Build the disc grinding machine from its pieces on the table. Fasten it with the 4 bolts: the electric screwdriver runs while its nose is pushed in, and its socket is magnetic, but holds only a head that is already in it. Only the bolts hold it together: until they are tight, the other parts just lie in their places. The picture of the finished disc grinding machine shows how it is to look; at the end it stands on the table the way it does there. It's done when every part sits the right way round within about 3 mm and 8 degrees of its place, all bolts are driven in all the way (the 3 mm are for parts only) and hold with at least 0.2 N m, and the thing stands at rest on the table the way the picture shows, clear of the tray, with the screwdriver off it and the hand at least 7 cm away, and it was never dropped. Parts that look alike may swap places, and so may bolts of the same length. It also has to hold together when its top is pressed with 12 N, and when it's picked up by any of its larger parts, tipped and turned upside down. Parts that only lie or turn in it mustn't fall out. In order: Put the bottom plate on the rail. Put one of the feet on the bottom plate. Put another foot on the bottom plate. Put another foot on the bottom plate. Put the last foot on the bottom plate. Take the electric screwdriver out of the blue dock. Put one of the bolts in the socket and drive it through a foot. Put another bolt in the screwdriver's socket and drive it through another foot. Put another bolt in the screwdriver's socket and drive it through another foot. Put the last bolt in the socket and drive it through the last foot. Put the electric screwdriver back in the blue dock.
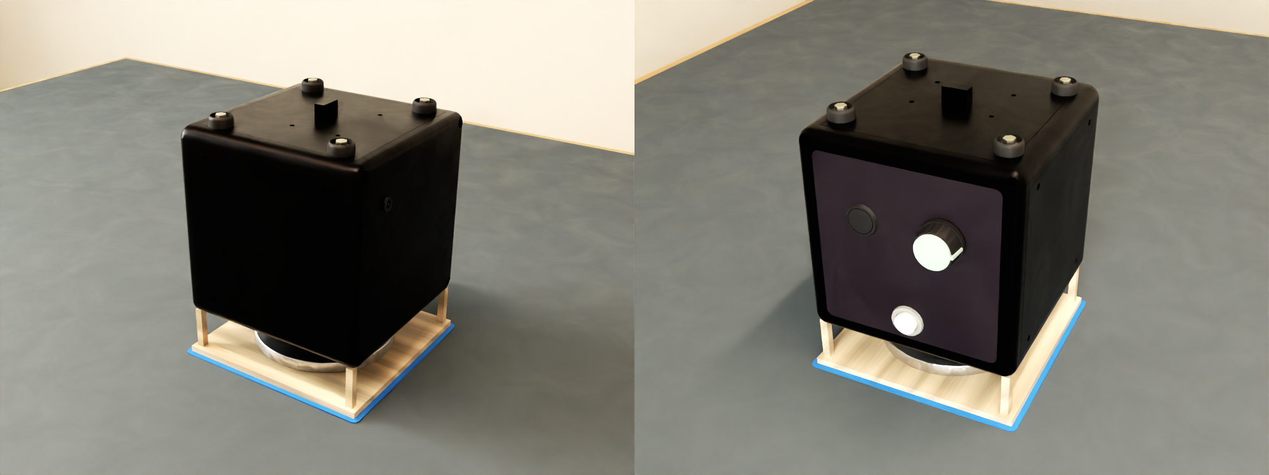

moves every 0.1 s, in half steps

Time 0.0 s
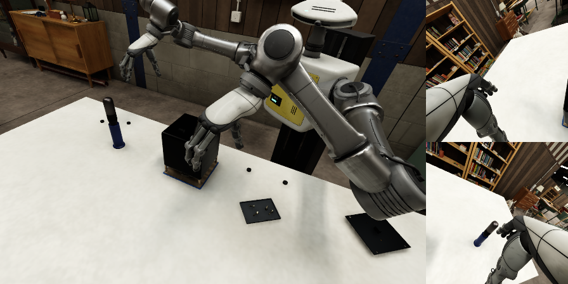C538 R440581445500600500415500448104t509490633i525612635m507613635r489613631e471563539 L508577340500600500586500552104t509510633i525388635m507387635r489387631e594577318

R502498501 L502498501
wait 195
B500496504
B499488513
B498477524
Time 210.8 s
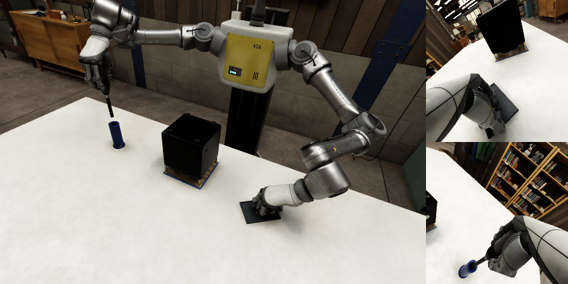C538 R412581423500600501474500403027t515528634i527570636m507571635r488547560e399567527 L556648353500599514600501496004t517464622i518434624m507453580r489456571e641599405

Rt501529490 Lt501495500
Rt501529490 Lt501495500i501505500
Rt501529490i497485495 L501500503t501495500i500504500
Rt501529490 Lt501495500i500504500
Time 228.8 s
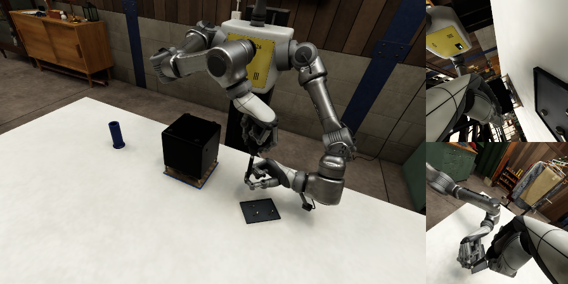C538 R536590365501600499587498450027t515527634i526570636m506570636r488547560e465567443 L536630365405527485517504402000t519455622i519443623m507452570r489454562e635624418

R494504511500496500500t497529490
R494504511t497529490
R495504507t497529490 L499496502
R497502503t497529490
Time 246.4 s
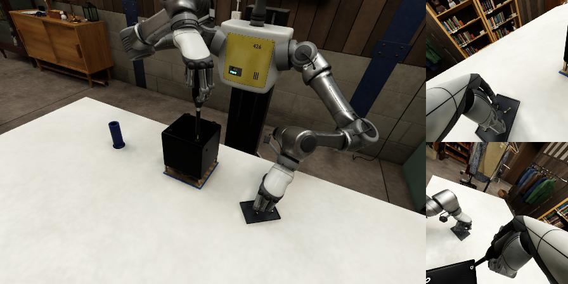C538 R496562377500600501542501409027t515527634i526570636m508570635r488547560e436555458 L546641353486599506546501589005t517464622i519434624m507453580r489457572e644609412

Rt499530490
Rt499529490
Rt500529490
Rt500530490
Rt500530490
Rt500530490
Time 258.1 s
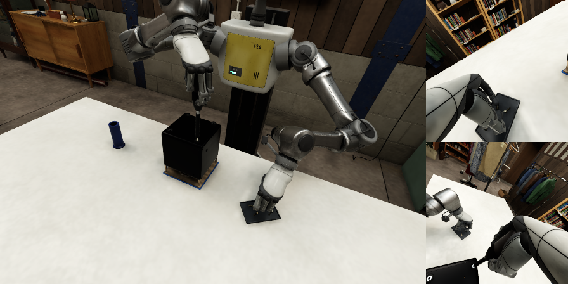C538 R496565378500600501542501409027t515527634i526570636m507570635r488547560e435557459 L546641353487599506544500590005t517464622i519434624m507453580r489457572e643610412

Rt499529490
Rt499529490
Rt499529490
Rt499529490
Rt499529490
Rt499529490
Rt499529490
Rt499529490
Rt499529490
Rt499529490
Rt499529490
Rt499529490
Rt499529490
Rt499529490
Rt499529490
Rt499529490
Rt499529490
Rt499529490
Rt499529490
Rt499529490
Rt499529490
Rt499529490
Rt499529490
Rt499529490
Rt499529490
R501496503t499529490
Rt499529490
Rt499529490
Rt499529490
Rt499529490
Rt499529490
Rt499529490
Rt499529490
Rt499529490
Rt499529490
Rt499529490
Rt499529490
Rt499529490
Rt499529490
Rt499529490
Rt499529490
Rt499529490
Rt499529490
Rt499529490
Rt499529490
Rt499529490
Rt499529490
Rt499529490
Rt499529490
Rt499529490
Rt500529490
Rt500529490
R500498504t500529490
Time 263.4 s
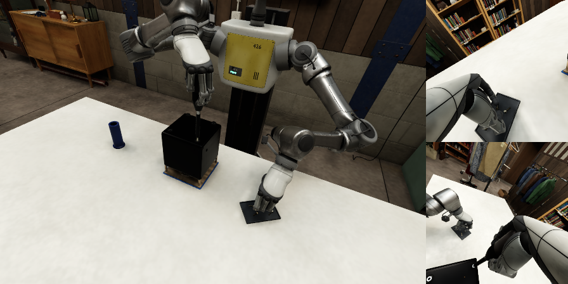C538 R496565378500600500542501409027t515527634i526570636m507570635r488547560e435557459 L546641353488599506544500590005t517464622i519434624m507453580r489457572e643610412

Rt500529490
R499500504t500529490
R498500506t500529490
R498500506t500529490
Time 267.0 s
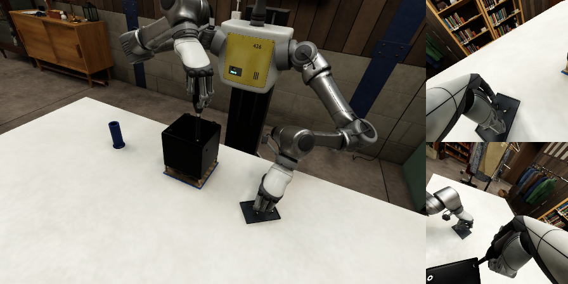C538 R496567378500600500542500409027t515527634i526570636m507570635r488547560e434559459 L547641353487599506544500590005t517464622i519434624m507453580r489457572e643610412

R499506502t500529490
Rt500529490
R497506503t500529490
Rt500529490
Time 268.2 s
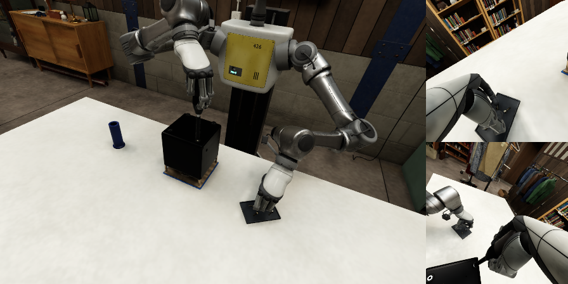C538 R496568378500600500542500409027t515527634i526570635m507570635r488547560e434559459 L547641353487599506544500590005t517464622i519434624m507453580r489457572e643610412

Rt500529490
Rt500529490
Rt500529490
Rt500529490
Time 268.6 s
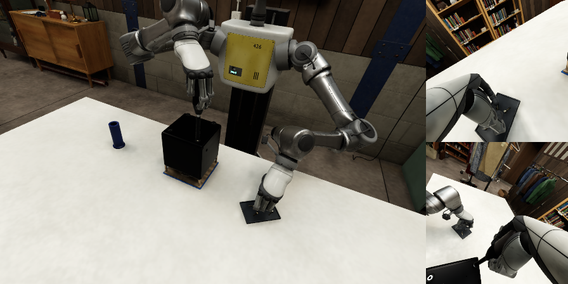C538 R496568378500600500542500409027t515527634i526570635m507570635r488547560e434560459 L547641353487599506544500590005t517464622i519434624m507453580r489457572e643610412

Rt500529490
Rt500529490
R499506502t500529490
Rt500529490
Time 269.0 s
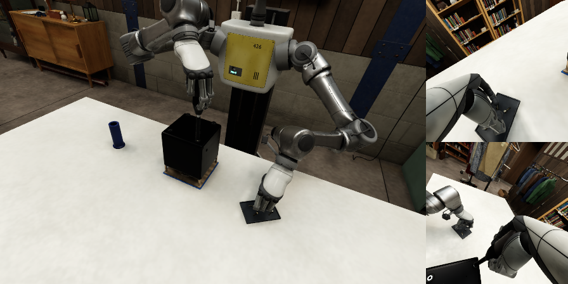C538 R496568378500600500542500409027t515527634i526570635m507570635r488547560e434560459 L547641353487599506544500590005t517464622i519434624m507453580r489457572e643610412

Rt500529490
R499506504t500529490
Rt500529490
Rt500529490
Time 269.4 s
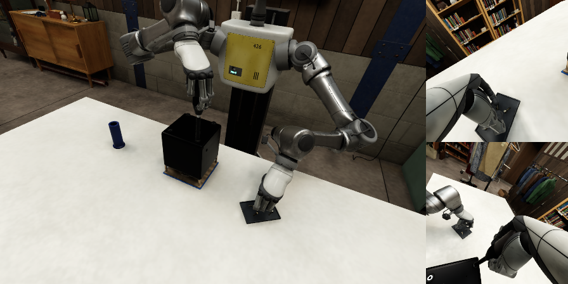C538 R496568378500600500542500409027t515527634i526570635m507570635r488547560e434560459 L547641353487599506544500590005t517464622i519434624m507453580r489457572e643610412

Rt500529490
Rt500529490
R499506504t500529490
Rt500529490
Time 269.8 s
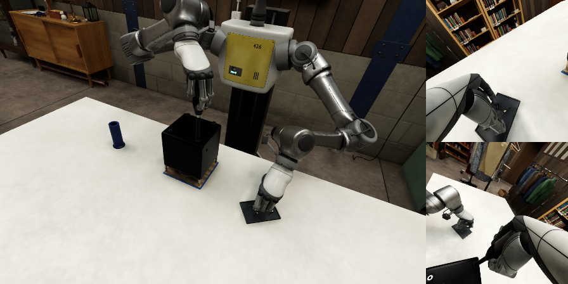C538 R496568378500600500542500409027t515527634i526570635m507570635r488547560e434560459 L547641353487599506544500590005t517464622i519434624m507453580r489457572e643610412

Rt500529490
R499506502t500529490
Rt500529490
Rt500529490
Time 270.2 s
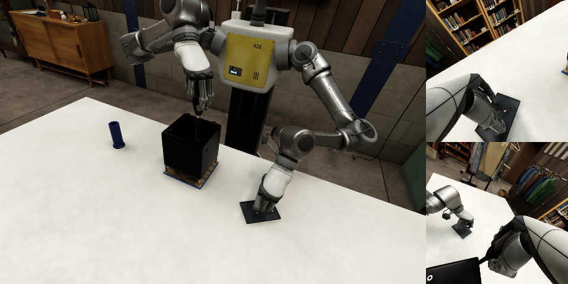C538 R496568378500600500542500409027t515527634i526570635m507570635r488547560e434560459 L547641353487599506544500590005t517464622i519434624m507453580r489457572e643610412

R499506504t500529490
Rt500529490
Rt500529490
Rt500529490
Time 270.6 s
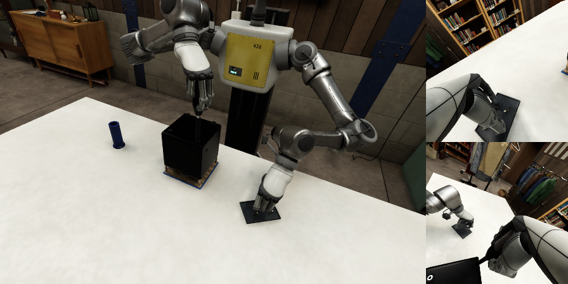C538 R496569378500600500542500409027t515527634i526570635m507570635r488547560e434560459 L547641353487599506544500590005t517464622i519434624m507453580r489457572e643610412

Rt500529490
R499506504t500529490
Rt500529490
Rt500529490
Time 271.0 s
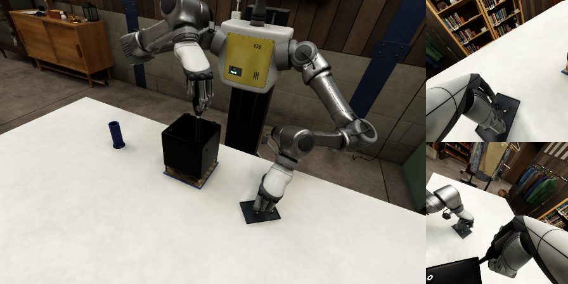C538 R496569378500600500542500409027t515527634i526570635m507570635r488547560e434560459 L547641353487599506544500590005t517464622i519434624m507453580r489457572e643610412

R499506502t500529490
Rt500529490
Rt500529490
R499506504t500529490
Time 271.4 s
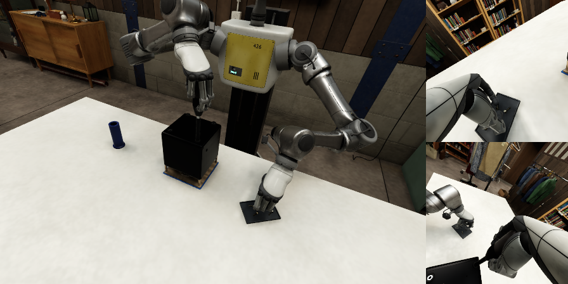C538 R496569378500600500542500409027t515527634i526569635m507570635r488547560e434560459 L547641353487599506544500590005t517464622i519434624m507453580r489457572e643610412

Rt500530490
Rt500530490
Rt500530490
R497506501t500530490
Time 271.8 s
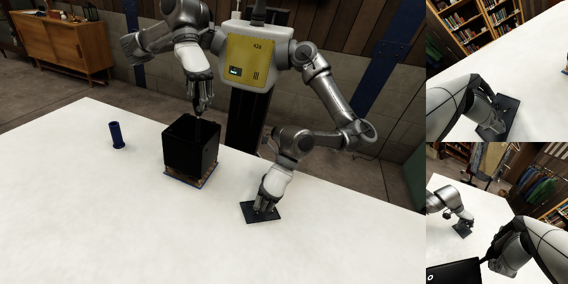C538 R496569378500600500542500409027t515527634i526569635m507570635r488547560e434560459 L547641353487599506544500590005t517464622i519434624m507453580r489457572e642610412

Rt500530490
Rt500530490
Rt500530490
Rt500530490
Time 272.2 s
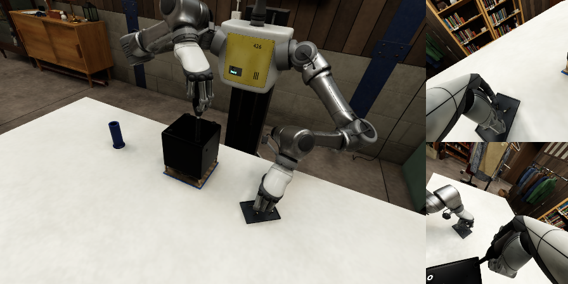C538 R496569378500600500542500409027t515527634i526569635m507570635r488547560e434560459 L547641353487599506544500590005t517464622i519434624m507453580r489457572e642610412

Rt500530490
Rt500530490e523550485
Rt500530490
R499506502t500530490
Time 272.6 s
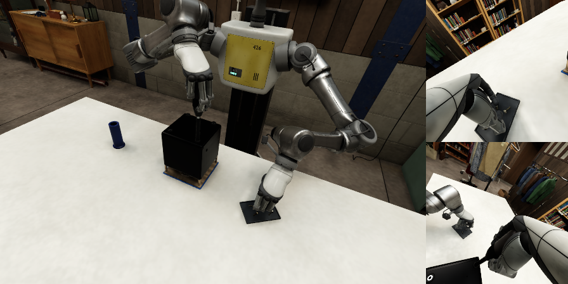C538 R496569378500600500542500409027t515527634i526569635m507570635r488547560e437566457 L546641353487599506545500590005t517464622i519434624m507453580r489457572e642611412

R499498504t500530490
R499492504t501530490
R497488503t501530490
R499478504t501530490
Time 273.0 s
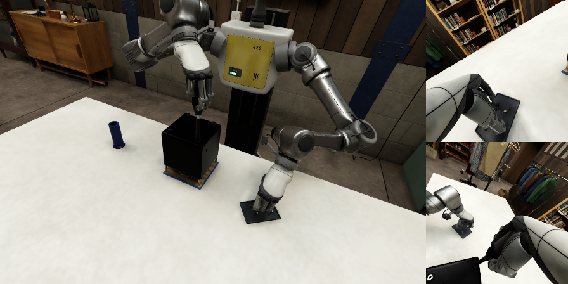C538 R496568378500600501542501409027t515527634i526570635m507570635r488547560e437565457 L546642353488599506545500590005t517464622i519434624m507453580r489457572e643611411

R499464504t501530490
R500462506t501530490
R500472504t501530490
R499484502t501530490
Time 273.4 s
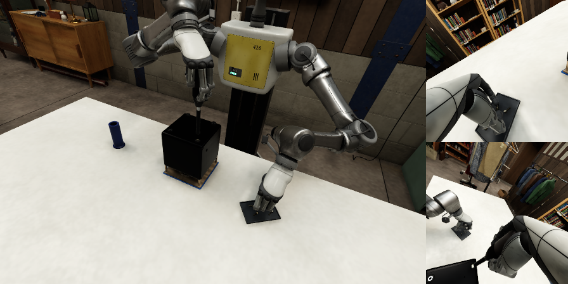C538 R496562378500600500542500409027t515527634i526570635m507570635r488547560e438561456 L547641353487599506544500590005t517464622i519434624m507453580r489457572e643610412

Rt501530490
R499496504t501530490
Rt501530490
Rt501530490
Rt501530490
Rt501530490
Rt501530490
Rt501530490
Rt501530490
Rt501530490
Rt501530490
Rt501530490
Rt501530490
Rt501530490
Rt501530490
Rt501530490
Rt501530490
Rt501530490
Rt501530490
Rt501530490
Rt501530490
Rt501530490
Rt501530490
Rt501530490
Rt501530490
Rt501530490
Rt501530490
Rt501530490
Rt501530490
Rt501530490
Rt501530490
Rt501530490
Rt501530490
Rt501530490
Rt501530490
Rt501530490
Rt501530490
Rt501530490
Rt501530490
Rt501530490
Rt501530490
Rt501530490
Rt501530490
Rt502530490
Rt502530490
Rt502530490
Rt502530490
Rt502530490
Rt502530490
Rt502530490
Rt502530490
Rt502530490
Rt502530490
Rt502530490
Rt502530490
Rt502530490
Rt502530490
Rt502530490
Rt502530490
Rt502530490
Rt502530490
Rt502530490
Rt502530490
Rt502530490
Rt502530490
Rt502530490
Rt502530490
Rt502530490
Rt502530490
Rt502530490
Rt502530490
Rt502530490
Rt502530490
Rt502530490
Rt502530490
Rt502530490
Rt502530490
Rt502530490
Rt502530490
Rt502530490
Rt502530490
Rt502530490
Rt502530490
Rt502530490
Rt502530490
Rt502530490
Rt502530490
Rt502530490
Rt502530490
Rt502530490
Rt502530490
Rt502530490
Rt502530490
Rt502530490
Rt502530490
Rt503530490 L499498504
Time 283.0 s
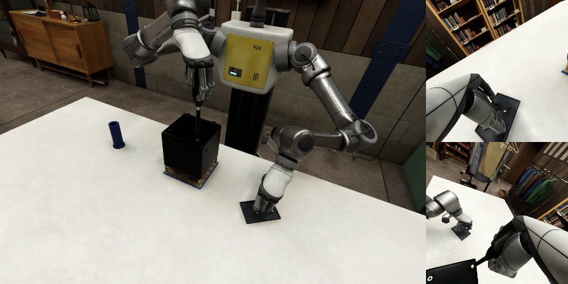C538 R496562378500600500542501409027t515527634i526570635m507570635r488547560e438560456 L546641353487599506544500590005t517464622i519434624m507453580r489457572e643610412

Rt503530490 L496502505
Rt503530490 L492506505
Rt503530490 L486510508
Rt503530490 L484514509
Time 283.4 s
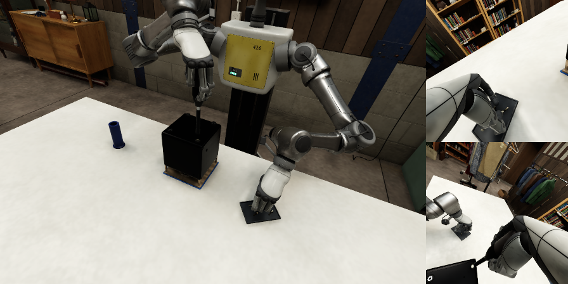C538 R496562378500600500542501409027t515527634i526570635m507570635r488547560e438560456 L545643354487599506544500590005t517464622i519434624m507453580r489457572e641612412

Rt503530490 L488518508
Rt503530490 L492516505
Rt503530490 L494514504
Rt503530490 L497510501
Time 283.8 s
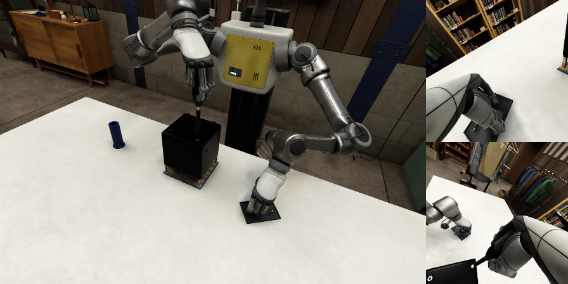C538 R496562378500600500542501409027t515527634i526570635m507570635r488547560e438560456 L543647355488599506545500590005t517464622i519434624m507453580r489457572e640614412

Rt503530490 L499504502
Rt503530490 L501502503
Rt503530490
Rt503530490
Rt503530490
Rt503530490 Lt500501501
Rt503530490
Rt503530490 Lt500500501i500502500
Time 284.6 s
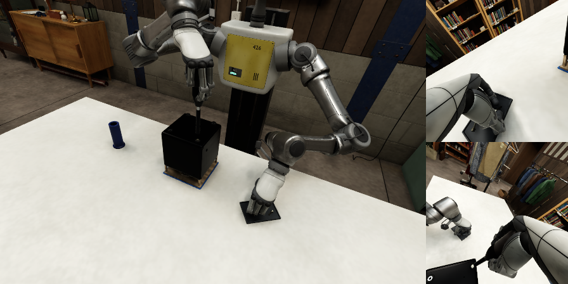C538 R496562378500600500542501409027t515527634i526570635m507570635r488547560e438560456 L543648354487599506544500590004t517464622i519434624m507453580r489457572e640615413

Rt503530490 L499500502t500497501i500505500
Rt503530490 L499502502t500496500i500505500
Rt503530490 Lt501495500i501505500
Rt503530490 L499502504t501494500i501505500
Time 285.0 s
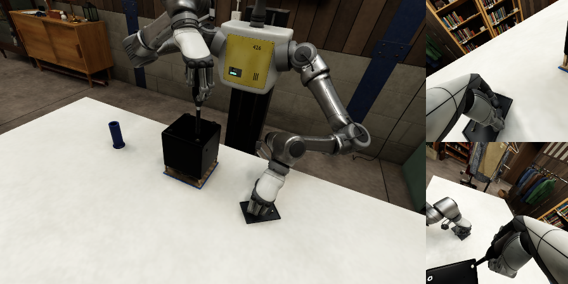C538 R496562378500600500542501409027t515527634i526570635m507570635r488547560e438560456 L543648354487599506544501590000t518459622i519440624m507453580r489457572e640615413

Rt503530490
Rt503530490 L500504504t500499500i499500500
Rt503530490 Lt500498499i500502499m499500499r500500499
Rt503530490 Lt500496498i500504498m500500496r500500497
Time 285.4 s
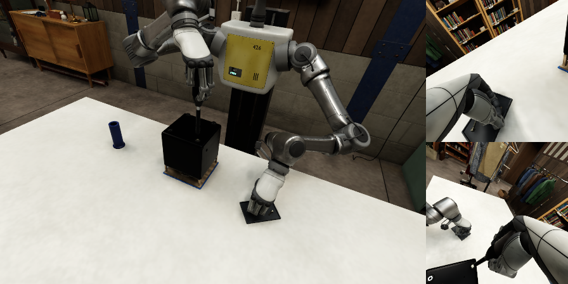C538 R496562378500600500542500409027t515527634i526570635m507570635r488547560e438560456 L543648354487599505544501590000t518457622i519442623m507453580r489457571e640615413

Rt503530490
Rt503530490 Lt500496499m500500497r500500497
Rt503530490 Lt500496499m500500497r500500497
Rt503530490 Lt500496499m500500497r500500497
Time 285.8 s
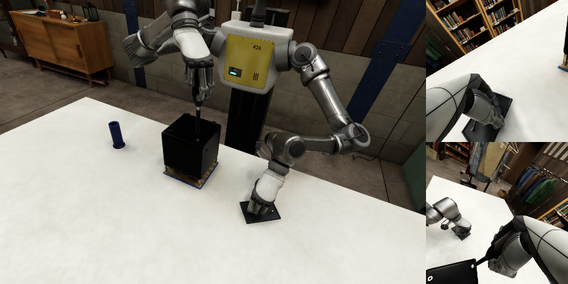C538 R496562378500600500542501409027t515527634i526570635m507570635r488547560e438560456 L543648354487599505544501590000t519456622i520443623m507453575r489457567e640615413

Rt503530490 Lt500496499m500500497r500500497
Rt503530490 L501496503t500496499m500500497r500499497
Rt503530490 L501490503t500496499m500500497
Rt503530490 L499484502t500497499m500499497r500499498
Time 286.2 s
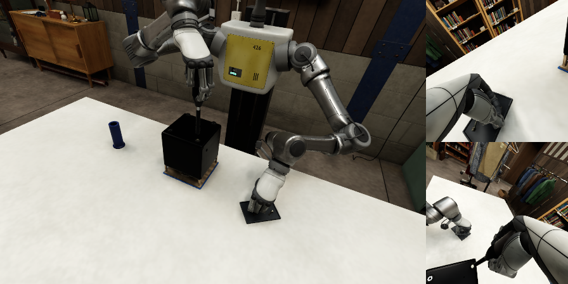C538 R496562378500600501542501409027t515527634i526570635m507570635r488547560e438560456 L543647354488599506544500590000t519456622i520443623m507453571r489456563e640615413

Rt503530490 L499476502t500496499i501504499r500499498
Rt503530490 L499472502t500496499r500499499
Rt503530490 L499480504t500496498r500499499
Rt503530490 Lt500495498i501504498
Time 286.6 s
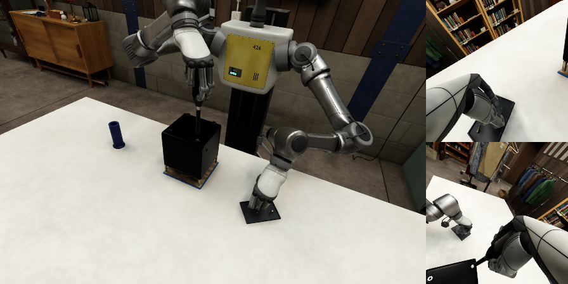C538 R496562378500600500542500409027t515527634i526570635m507570635r488547560e438560456 L543643354487599506544501590000t519456622i520443623m507452570r489455562e640613412

Rt503530490 Lt500495498
Rt503530490 Lt500495498i500504498
Rt503530490 Lt500495498
Rt503530490 Lt500495498
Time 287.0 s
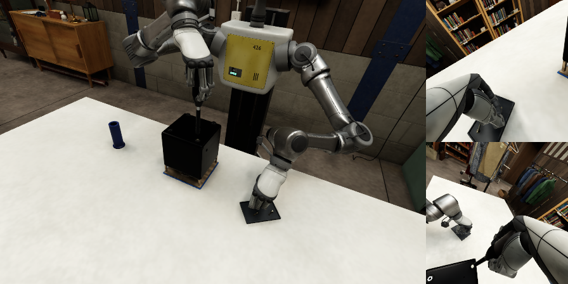C538 R496562378500600500542501409027t515527634i526570635m507570635r488547560e438560456 L543644354488599506544500590000t519456622i520443623m507452570r489454562e640613412

Rt503530490 Lt500495498
Rt503530490 Lt500495498
Rt503530490 Lt500495498
Rt503530490 Lt500495498
Rt503530490 Lt500495498
Rt503530490 Lt500495498
Rt503530490 Lt500495498
Rt503530490 Lt500495498
Rt503530490 Lt500495498
Rt503530490 Lt500495498
Rt503530490 Lt500495498
Rt504530490 Lt500495498
Rt504530490 Lt500495498
Rt504530490 Lt500495498
Rt504530490 Lt500495498
Rt504530490 L499496502497504501500t500495498
Rt504530490 L499494504497508503500t500495498
Rt504530490 L500492506492514505500t500495498
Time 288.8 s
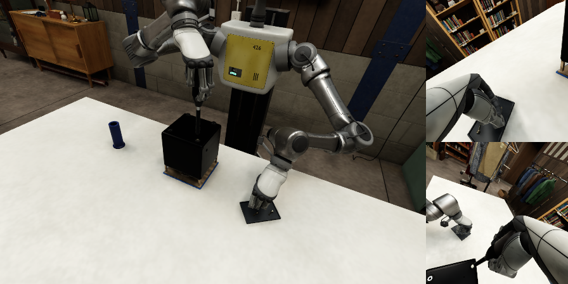C538 R496562378500600500542501409027t515527634i526570635m507570635r488547560e438560456 L543643355487599505547502588000t519456622i520443623m507452570r489454562e641613412

Rt504530490 L500488506488522510500t499495498
Rt504530490 L501488509483526511500t499495498
Rt504530490 L500486511481530512500t499495498
Rt504530490 L498486510481532512500t499495498
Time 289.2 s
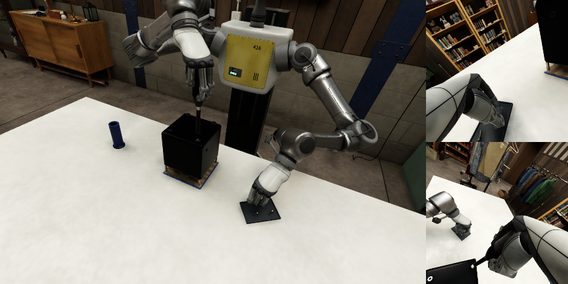C538 R496562378500600500542501409027t515527634i526570635m507570635r488547560e438560456 L543641356479598497562516576000t519456622i520443623m507452570r489454562e647612415

Rt504530490 L498488510479530511500t499495498e530486518
Rt504530490 L498490512477530511500t499495498
Rt504530490 L498488512475530510500t499495498
Rt504530490 L498490512476528508500t499495498
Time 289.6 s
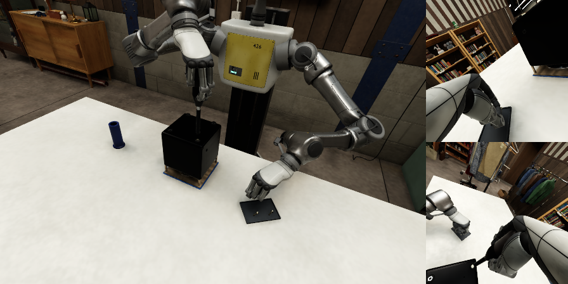C538 R496562378500600500542500409027t515527634i526570635m507570635r488547560e438560456 L542639357470594486576533556000t519456622i520443623m507452570r489454562e654609419

Rt504530490 L496488511474528507500t499495498
R501492503t504530490 L498488512472528507500t499495498
R503490503500496500500t504530490 L497490514473526505500t499495498
R515484499498490499500t504530490 L497490514471524504500t499495498
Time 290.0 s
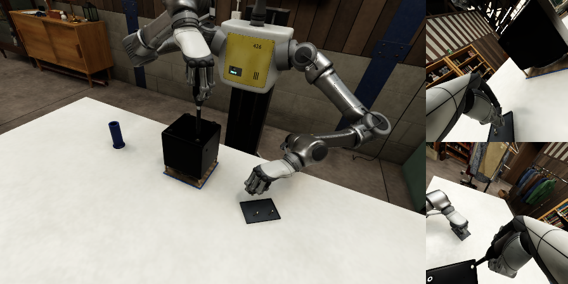C538 R496561378500600501543501410027t515527634i526570635m507570635r488547560e438560456 L541637359462589474584545531000t519456622i520443623m507452570r489454562e659606420

R526480493498484499500t504530490 L495490513469524503500t499495498
R541480488500474500500t504530490 L496492511470524501500t499495498
R556482482500464500500t504530490 L496492511468522501500t499495498
R570494479498458499500t504530490 L496492511468520499500t499495498
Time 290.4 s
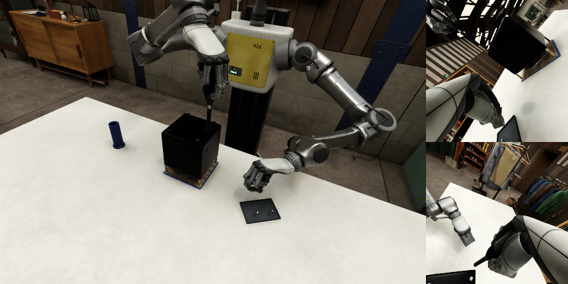C538 R505558374500600501559501420027t515527634i526570635m507570635r488547560e445556451 L540635360455580460586551504000t519456622i520443623m507452570r489454562e662602421

R579506478498456499500t504530490 L495492513468518499500t499495498
R578518480498456499500t504530490 L493492512467516498500t499495498
R573526481499458497500t504530490 L493494512467516496500t499495498
R568532483499458497500t504530490 L493492512467516496500t499495498
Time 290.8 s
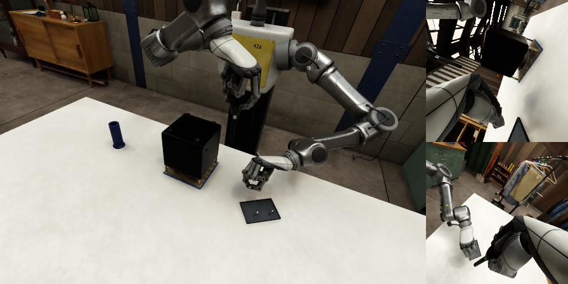C538 R522562369500600500583500444027t515527634i526570635m507570635r488547560e460555444 L539633362450569448586547481000t519456622i520443623m507452570r489454562e663601421

R561534485496460499500t504530490 L494492511465514496500t499495498
R554538486496466499500t504530490 L496496511463514495500t499495498
R548540486498472499500t504530490 L496494511464512493500t499495498
R538534491500480500500t504530490 L494494511464510493500t499495498
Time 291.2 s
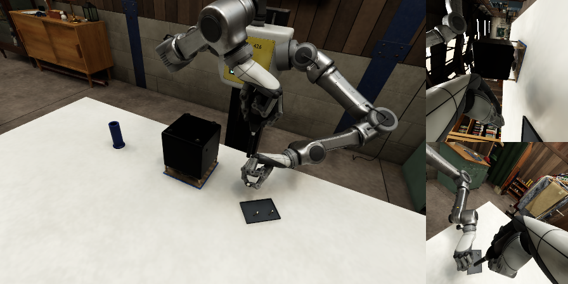C538 R535571364501600500595499468027t515527634i526570635m507570635r488547560e473557440 L538632363447555436585536460000t519456622i520443623m507452570r489454562e663602422

R526524495498488499500t504530490 L494494511464510493500t499495498
R513514500498494499500t504530490 L496496511462510492500t499495498
R505506504t504530490 L494496511462508492500t499495498
R502500505t504530490 L495496509467506492500t499495498
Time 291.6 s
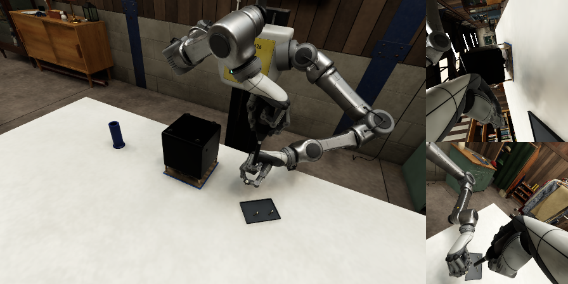C538 R539576363501600500597499474027t515527634i526570635m507570635r488547560e477558439 L537630364444538426583518447000t519456622i520444623m507452570r489454562e663606424

Rt504530490 L496498509471504491500t499495498
R499496504t504530490 L497498507479502494500t498495498
Rt504530490 L498498506486502497500t498495498
Rt504530490 L499498504492500499500t498495498
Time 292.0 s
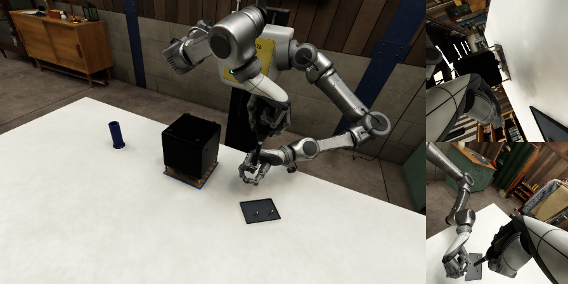C538 R539576363501600499597499474027t515527634i526570635m507570635r488547560e477558439 L536630365444528422582505443000t519456622i520444623m507452570r489454562e663608426

Rt504530490 Lt498495498
Rt504530490 L499498502500500500500t498495498
Rt504530490 Lt498495498i501505498
Rt504530490 Lt498495498
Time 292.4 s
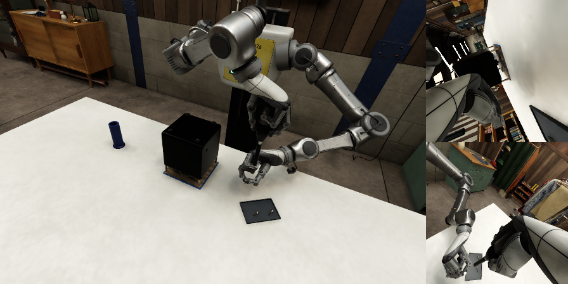C538 R539576363501600499596499474027t515527634i526570635m507570635r488547560e477558439 L536630365444527421582504443000t519456623i520444623m507452570r489454562e663609426

Rt504530490 Lt498495498
Rt504530490 Lt498495498
Rt504530490 Lt498495498
Rt504530490 Lt498495498
Rt504530490 Lt498495498
Rt504530490 Lt498495498
Rt504530490 Lt498495498
Rt504530490 Lt498495498
Rt504530490 Lt498495498
Rt504530490 Lt498495498
Rt504530490 Lt498495498
Rt505530490 Lt498495498
Rt505530490 Lt498495498
Rt505530490 Lt498495498
Rt505530490 Lt498495498
Rt505530490 Lt498495498
Rt505530490 Lt498495498
Rt505530490 Lt498495498
Rt505530490 Lt498495498
Rt505530490 Lt498495498
Rt505530490 Lt498495498
Rt505530490 Lt498495498
Rt505530490 Lt498495498
Rt505530490 Lt498495498
Rt505530490 Lt498495498
Rt505530490 Lt498495498
Rt505530490 Lt498495498
Rt505530490 Lt498495498
Rt505530490 Lt498495498
Rt505530490 Lt498495498
Rt505530490 Lt498495498
Rt505530490 Lt498495498
Rt505530490 Lt498495498
Rt505530490 Lt498495498
Rt505530490 Lt498495498
Rt505530490 Lt498495498
Rt505530490 Lt498495498
R499498504t505530490 Lt498495498
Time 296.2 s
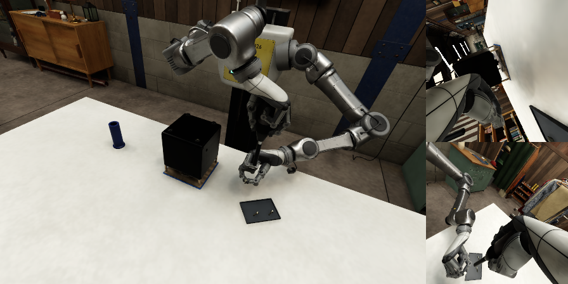C538 R539576363501600499596499474027t515527634i526570635m507570635r488547560e477558439 L536630365444527421582504443000t519456623i520444624m507452569r489454562e663609426

R499504504t505530490 Lt498495498
R499514504500498500500t505530490 Lt498495498
R497522503499496502500t505530490 Lt498495498
R494528504501496503500t505530490 Lt498495498
